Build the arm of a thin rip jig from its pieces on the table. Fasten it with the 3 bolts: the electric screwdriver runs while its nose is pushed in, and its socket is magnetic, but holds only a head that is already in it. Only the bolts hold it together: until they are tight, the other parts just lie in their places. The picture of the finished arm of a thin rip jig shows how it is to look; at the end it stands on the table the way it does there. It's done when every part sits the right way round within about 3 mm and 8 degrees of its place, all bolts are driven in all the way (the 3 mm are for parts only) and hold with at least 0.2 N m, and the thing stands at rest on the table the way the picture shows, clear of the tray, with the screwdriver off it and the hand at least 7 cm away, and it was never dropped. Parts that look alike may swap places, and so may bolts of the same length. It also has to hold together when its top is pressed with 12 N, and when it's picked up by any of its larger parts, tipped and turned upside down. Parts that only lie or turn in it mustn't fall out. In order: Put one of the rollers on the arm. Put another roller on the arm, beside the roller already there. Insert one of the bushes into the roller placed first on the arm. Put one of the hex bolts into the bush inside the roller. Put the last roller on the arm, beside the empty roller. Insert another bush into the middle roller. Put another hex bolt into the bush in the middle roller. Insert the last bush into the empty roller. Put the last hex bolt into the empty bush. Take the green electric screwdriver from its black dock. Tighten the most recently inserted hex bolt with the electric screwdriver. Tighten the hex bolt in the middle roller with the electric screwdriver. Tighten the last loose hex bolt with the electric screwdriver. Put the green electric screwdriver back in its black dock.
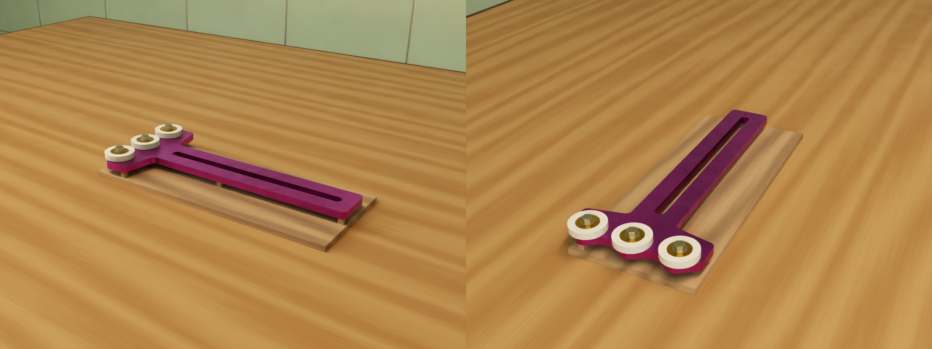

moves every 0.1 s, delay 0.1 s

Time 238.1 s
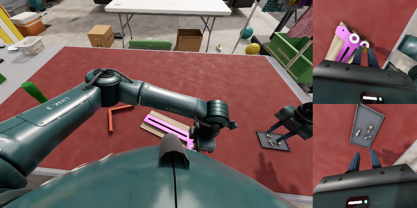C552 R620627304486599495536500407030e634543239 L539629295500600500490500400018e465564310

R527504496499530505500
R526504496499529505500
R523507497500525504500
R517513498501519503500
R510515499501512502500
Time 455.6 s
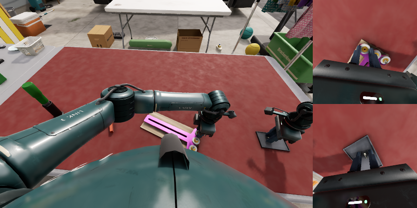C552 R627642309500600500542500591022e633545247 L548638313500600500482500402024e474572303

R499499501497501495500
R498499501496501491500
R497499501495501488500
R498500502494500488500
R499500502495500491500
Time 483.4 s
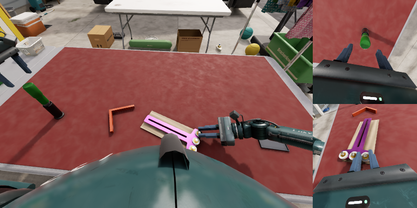C552 R547636314411543516518500598021e626563256 L372584342499600500482500402070e372542268

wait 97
L500502500500500500484
L501509500
L502517499
L502527499
L501533499
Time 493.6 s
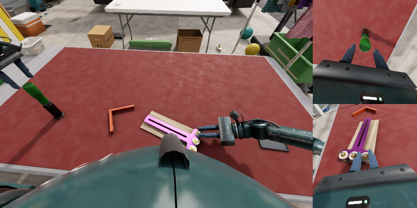C552 R547636314411543516518500598021e626563256 L373589342499600500482500402054e371543268

L501532500
L500528500
L500521500
L500515500
L500508500
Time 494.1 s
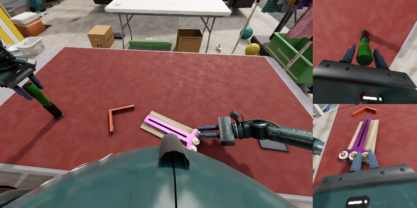C552 R547636314411543516518500598021e626563256 L373604341499600500482500402054e371546267

hold
hold
L500500500500500500461
hold
hold
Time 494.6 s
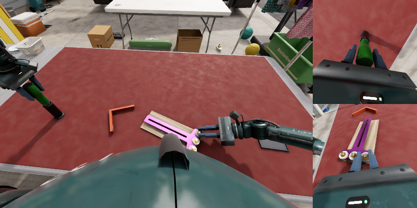C552 R547636314411543516518500598021e626563256 L373605341499600500482500402043e371546267

hold
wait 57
L500497500
L500489500
L501476500
L501461501
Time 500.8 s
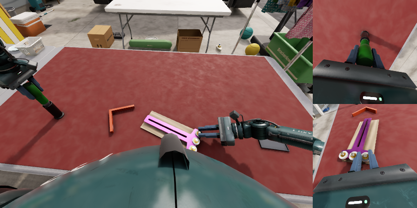C552 R547636314411543516518500598021e626563256 L373604341499600500482499402037e371546267

L501452501
L500450500
L506452499
L519459497
L532470495
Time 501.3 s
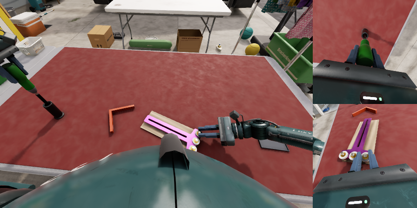C552 R547636314411543516518500598021e626563256 L374580341499600500483500402037e372542269

L543485492
L548497491e500498501
L550501491
L552501491
L552502491
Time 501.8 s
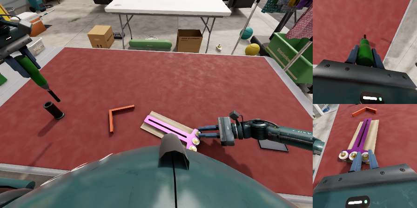C552 R547636314411543516518500598021e626563257 L397573338499600500483500402037e373541270

L552501491
L552501491e509499518
L551501491
L549501491
L549501492
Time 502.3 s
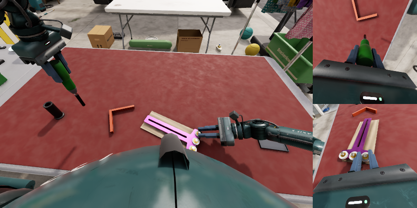C552 R547637314411543516518500598021e626563257 L425574333499600500483500402037e377542279

L550501493e520499527
L551501494e522491527
Re501501501 L550500494
L549501493e527493527
R500500499e502502499 L549501492e528484524
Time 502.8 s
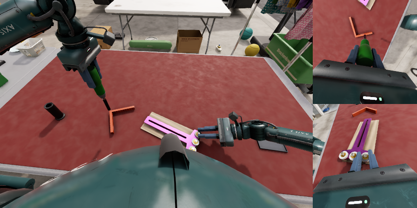C552 R547637314411543516518500598021e626564257 L452576329499600500483500402037e389542294

L550499492
L550502491e536492524
L551500492
L550500492
L550500492
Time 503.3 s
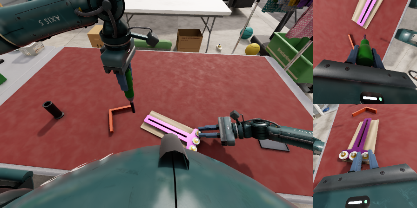C552 R547636314411543516518500598021e626562257 L479575325499600500483500402037e407535307

L551501492
L551501492
L550501491
L551500491
L550500492
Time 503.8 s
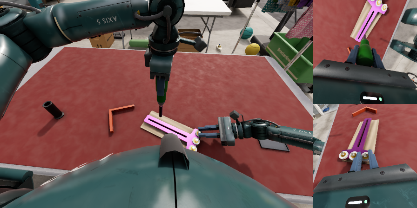C552 R547636314411543516518500598021e626563257 L507576320500600500483500402037e433533316

L551501492
L550502492
L549503491
L548504492
L541507493
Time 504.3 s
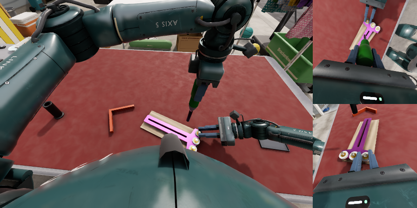C552 R547636314411543516518500598021e626563257 L534578316500600500483500402037e460532315

L529514496
L515519498
L504517500
L499512501
L499505500
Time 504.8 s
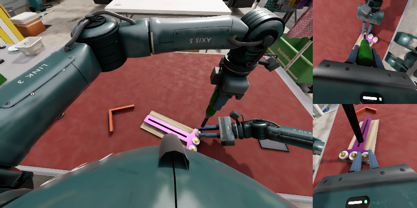C552 R547636314411543516518500598021e626563257 L548586314500600500482500402037e472536311

hold
L500499500
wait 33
R500501500
R500502500
R500503500
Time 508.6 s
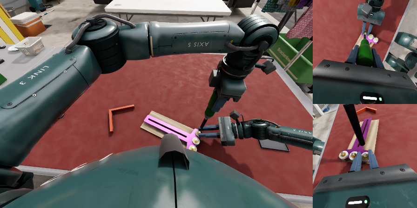C552 R547636314411543516518500598021e626563257 L548587314500600500482500402037e472537311

R500503500
R500504500
R500505500499500500500
hold
hold
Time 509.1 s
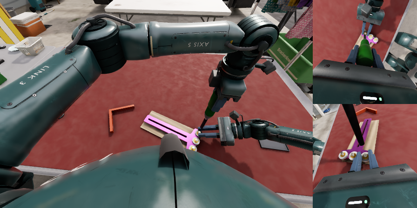C552 R547636314411542516518501598021e626563257 L548587314500600500482500402037e472537311

hold
L500499500
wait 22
L500505500
L500513499
L500517499
